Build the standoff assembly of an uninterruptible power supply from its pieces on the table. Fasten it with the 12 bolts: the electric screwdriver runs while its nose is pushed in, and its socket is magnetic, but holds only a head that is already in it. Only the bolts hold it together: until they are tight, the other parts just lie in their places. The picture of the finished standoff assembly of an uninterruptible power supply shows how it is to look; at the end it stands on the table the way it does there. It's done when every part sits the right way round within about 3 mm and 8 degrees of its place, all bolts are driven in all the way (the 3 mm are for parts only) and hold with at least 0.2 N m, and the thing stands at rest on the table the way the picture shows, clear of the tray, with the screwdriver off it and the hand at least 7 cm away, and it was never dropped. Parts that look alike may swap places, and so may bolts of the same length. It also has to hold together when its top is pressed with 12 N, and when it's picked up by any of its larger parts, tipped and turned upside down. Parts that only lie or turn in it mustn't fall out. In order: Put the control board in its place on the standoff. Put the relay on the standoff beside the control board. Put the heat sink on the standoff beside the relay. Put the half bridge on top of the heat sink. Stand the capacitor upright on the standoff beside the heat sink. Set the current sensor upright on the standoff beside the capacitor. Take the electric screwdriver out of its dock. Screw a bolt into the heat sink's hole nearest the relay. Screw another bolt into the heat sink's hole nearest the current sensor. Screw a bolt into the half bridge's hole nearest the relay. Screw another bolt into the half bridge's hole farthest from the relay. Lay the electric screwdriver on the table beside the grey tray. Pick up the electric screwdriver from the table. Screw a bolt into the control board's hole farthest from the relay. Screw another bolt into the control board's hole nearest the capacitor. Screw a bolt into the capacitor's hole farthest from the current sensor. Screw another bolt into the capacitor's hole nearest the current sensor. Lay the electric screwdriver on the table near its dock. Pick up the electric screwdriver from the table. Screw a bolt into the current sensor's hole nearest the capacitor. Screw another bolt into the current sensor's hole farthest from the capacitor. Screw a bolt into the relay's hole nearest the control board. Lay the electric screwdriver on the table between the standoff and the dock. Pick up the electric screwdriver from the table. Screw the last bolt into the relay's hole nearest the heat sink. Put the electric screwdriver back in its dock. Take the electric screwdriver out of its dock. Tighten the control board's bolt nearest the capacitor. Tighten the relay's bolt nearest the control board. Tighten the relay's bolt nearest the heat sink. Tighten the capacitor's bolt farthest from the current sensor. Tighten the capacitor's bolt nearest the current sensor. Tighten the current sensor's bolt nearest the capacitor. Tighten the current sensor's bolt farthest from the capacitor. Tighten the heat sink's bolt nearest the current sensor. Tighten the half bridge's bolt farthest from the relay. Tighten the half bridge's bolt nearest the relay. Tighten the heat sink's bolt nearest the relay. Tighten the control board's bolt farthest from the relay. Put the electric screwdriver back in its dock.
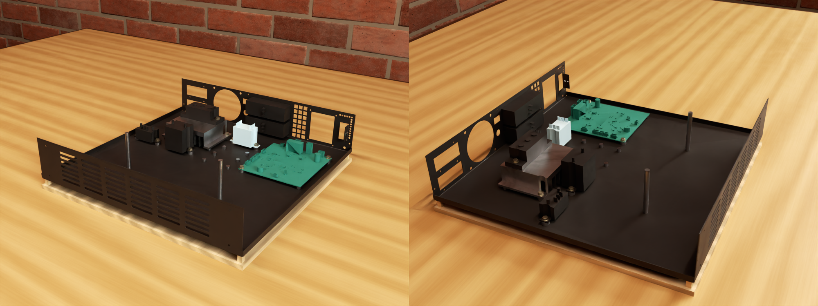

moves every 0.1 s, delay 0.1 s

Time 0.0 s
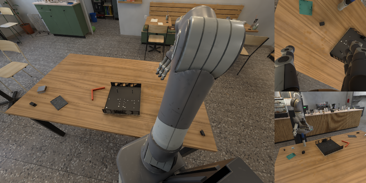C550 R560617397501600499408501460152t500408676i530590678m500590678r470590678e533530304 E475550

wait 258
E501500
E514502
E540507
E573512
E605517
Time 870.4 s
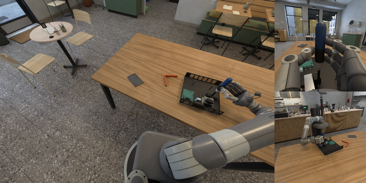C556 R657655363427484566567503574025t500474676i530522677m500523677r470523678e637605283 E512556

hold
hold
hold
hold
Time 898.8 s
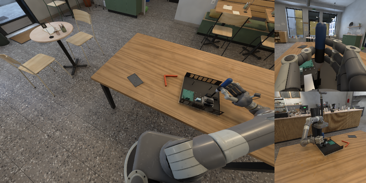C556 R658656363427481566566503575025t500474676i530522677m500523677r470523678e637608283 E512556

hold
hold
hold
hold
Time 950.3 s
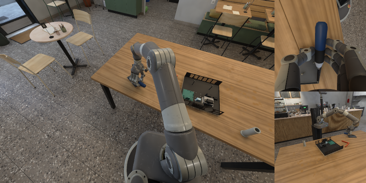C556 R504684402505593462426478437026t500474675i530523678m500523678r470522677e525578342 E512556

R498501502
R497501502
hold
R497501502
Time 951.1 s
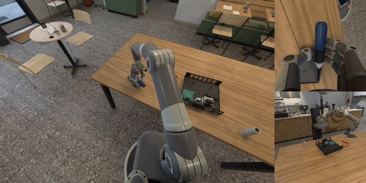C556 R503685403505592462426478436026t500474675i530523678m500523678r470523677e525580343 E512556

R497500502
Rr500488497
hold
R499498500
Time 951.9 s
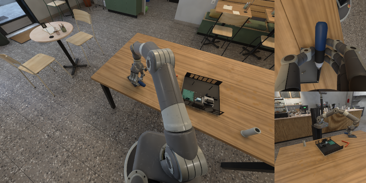C556 R504683403505592462426478437026t500474675i530523678m500523678r470523678e525579342 E512556

R503493500r500487496
R502492502
R504489504
R507487507
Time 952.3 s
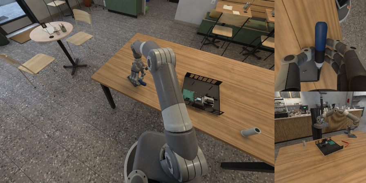C556 R505681403506592462426478437026t500474675i530523678m500523678r470523678e526578342 E512556

R509487510
R507492508
R503496503
hold
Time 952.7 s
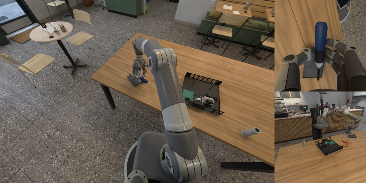C556 R508677406506592462426478437026t500474675i530523678m500523678r470523678e527578342 E512556

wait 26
Rr500486495
hold
hold
hold
hold
hold
hold
hold
hold
hold
hold
hold
hold
hold
hold
hold
R503496500
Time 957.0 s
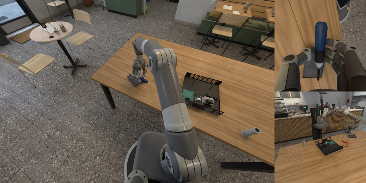C556 R508677406506592462426478437026t500474675i530523678m500523678r470523678e527578342 E512556

R508493499501499499500
R516489497502497496500
R525487496502494494500
R535486495502492492500
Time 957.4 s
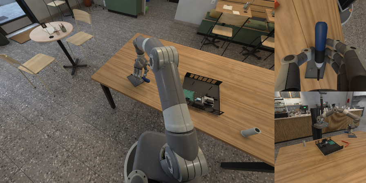C556 R515673405512593464428483432026t500474675i530523678m500523678r470523678e528573340 E512556

R544486495502491490500i500487496
R548486494502490488500e499480487
R549486493502490488500
R549485492501490487500
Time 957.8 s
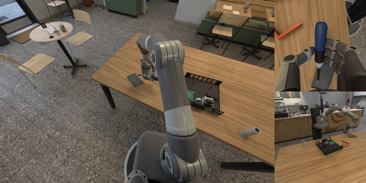C556 R535667403532590471437497422026t500474675i530523678m500523678r470523678e529564334 E512556

R550484492500490487500
R549485491500490487500
R549486490500490487500
R549487488499490486500
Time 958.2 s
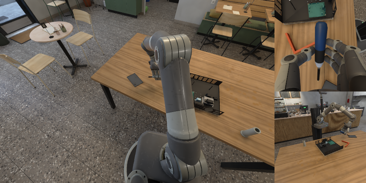C556 R555662399550584476448507415026t500474675i530523678m500523678r470523678e530558329 E512556

R548488488499491486500
R548487487499491486500
R549485486498491486500
R549486485497491485500
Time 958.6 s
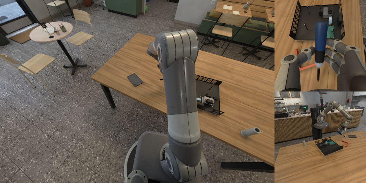C556 R579656393570569484465514407026t500474675i530523678m500523678r470523678e530551323 E512556

R549488485497492485500
R549488485497492485500
R549487484497492485500
R548487483496493485500e495500498
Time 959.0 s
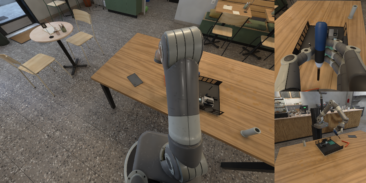C556 R598651387583554490478516404026t500474675i530523678m500523678r470523678e531549320 E512556

R548487482496494485500
R547487483496494485500
R548487483496494485500
R548488482496495485500
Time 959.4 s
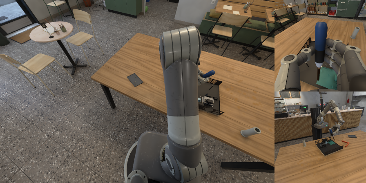C556 R619645379594534496491513401026t500474675i530523678m500523678r470523678e530549320 E512556

R547488481495496485500
R546489480495496485500
R545491481496496485500
R540497484496497487500
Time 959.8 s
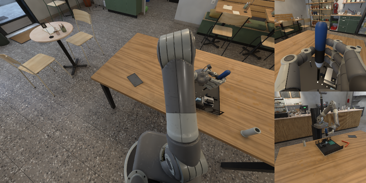C556 R640641371599513500499507400026t500474675i530523678m500523678r470523678e530553325 E512556

R532504487497498489500
R521511491498499492500
R511519495499499496500e506522518
R504521498
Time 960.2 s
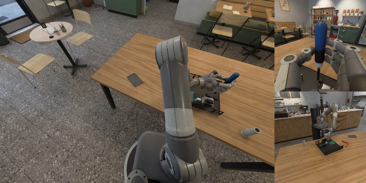C556 R652644366600500502502502400026t500474675i530523678m500523678r470523678e531563334 E512556

R502519499500500499500
R500514500
R500509500
R500504499
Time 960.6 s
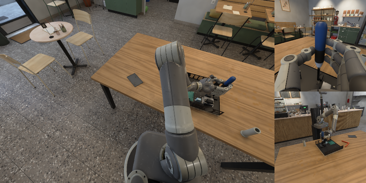C556 R653652366600498503503502400026t500474675i530523678m500523678r470523678e533571339 E512556

hold
hold
hold
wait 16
R502501499
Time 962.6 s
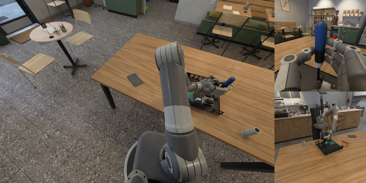C556 R653652365600499503503502400026t500474675i530523678m500523678r470523678e533572340 E512556

R504503498
R505504498
R504503498
R502502499
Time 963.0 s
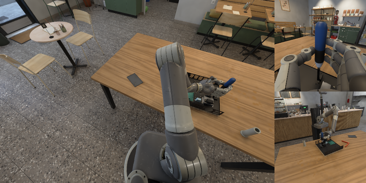C556 R654654365600499503503502400026t500474675i530523678m500523678r470523678e534573341 E512556

R501502500
R500502500
R500502499
R500502499
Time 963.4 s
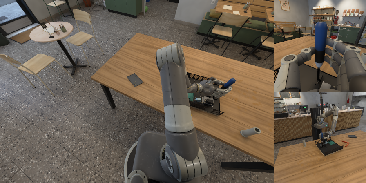C556 R655655364600499503503502400026t500474675i530523678m500523678r470523678e535574341 E512556

hold
hold
hold
hold
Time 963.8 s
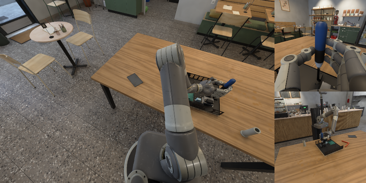C556 R655655364600498503503502400026t500474675i530523678m500523678r470523678e535575342 E512556

hold
hold
hold
hold
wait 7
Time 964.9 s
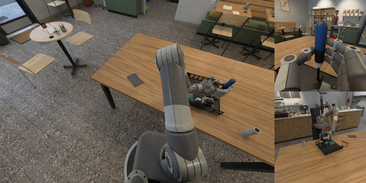C556 R655655364600498503503502400026t500474675i530523678m500523678r470523678e535575342 E512556

hold
R499500500
R499498500
R499498499
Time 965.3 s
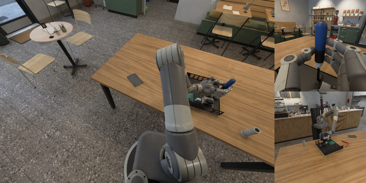C556 R655655364600499503503502400026t500474675i530523678m500523678r470523678e534574341 E512556

Rr500486495
hold
R500500500
R500501500
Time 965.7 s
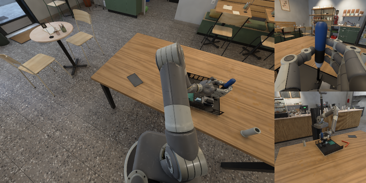C556 R655655364600499503503502400026t500474675i530523678m500523678r470523678e534574341 E512556

R500502500
R500502500
Rt500522492
R499502500
hold
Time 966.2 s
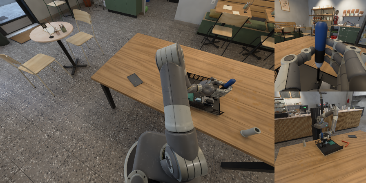C556 R655655364600498503503502400026t500474675i530523678m500523678r470523678e534575342 E512556

hold
hold
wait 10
R501499501
R501498501
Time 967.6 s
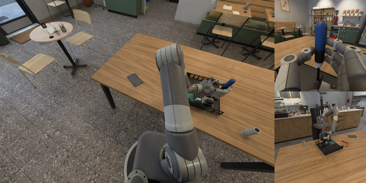C556 R655655364600498503503502400026t500473675i530523678m500523678r470523678e534574341 E512556

R501498500
hold
R500499500
R499501500
